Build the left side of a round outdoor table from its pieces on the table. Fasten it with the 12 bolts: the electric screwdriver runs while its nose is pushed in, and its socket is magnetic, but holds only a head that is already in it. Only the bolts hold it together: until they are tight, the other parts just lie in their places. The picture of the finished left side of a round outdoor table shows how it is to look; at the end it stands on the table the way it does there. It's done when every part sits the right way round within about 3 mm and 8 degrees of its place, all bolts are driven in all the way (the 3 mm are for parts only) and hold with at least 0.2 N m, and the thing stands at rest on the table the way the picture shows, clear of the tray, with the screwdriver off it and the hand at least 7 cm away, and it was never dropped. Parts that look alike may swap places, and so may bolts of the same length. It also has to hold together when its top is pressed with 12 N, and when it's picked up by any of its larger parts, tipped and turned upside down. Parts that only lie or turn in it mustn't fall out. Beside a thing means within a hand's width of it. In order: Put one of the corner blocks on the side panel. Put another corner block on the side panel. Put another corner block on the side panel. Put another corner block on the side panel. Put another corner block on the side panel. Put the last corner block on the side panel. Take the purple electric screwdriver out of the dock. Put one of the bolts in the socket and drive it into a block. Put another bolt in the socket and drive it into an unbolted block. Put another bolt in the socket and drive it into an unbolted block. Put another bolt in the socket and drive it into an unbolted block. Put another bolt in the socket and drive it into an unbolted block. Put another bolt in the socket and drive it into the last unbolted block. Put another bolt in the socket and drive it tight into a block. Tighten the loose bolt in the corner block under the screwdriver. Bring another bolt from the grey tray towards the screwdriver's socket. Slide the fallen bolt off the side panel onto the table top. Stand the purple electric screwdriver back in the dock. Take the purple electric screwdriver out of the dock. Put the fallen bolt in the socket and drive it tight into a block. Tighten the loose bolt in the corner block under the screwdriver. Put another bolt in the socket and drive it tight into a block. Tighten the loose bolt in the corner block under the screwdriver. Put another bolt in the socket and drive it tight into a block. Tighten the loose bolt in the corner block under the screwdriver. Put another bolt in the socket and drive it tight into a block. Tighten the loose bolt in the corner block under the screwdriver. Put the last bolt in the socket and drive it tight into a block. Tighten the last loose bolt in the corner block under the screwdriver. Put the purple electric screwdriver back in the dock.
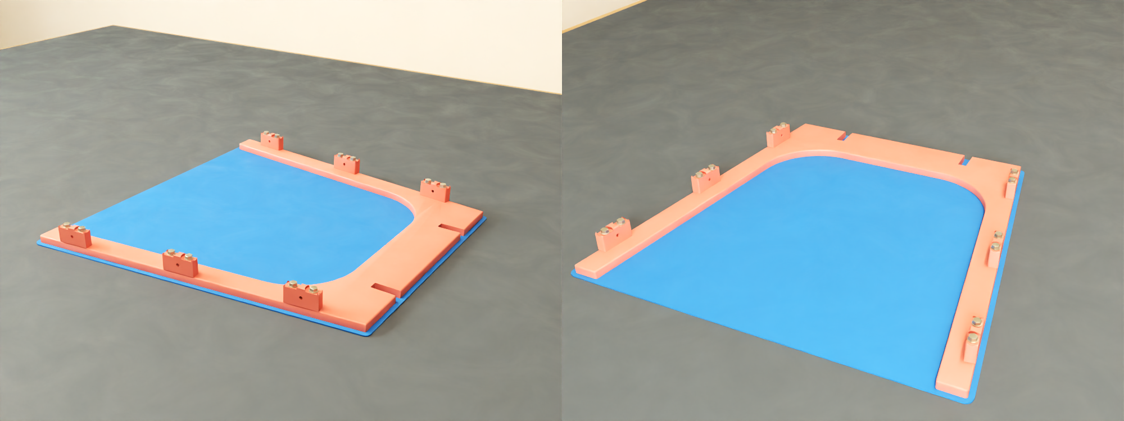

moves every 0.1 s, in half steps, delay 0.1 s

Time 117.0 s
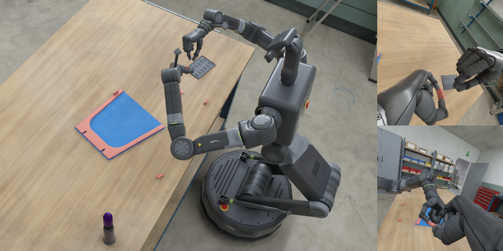C553 R545845599489579440422455456006t516527623i517552622m506545563r490543556l478542551e629858666 L544856592577546544562459434013t517472606i517433607m506455562r490457556l478458551e539861485

B471558500
L501498498 B470559500
B471558499
B472556499
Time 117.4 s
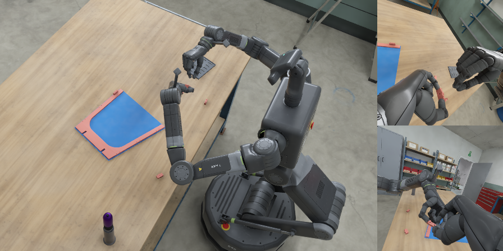C553 R545845567489579440422455456006t516527623i517552622m506545563r490543556l478542551e629858638 L544856561577546544562459434013t517472606i517433607m506455562r490457556l478458551e540861458

B475551500
B478545500
B481538500
B485529500
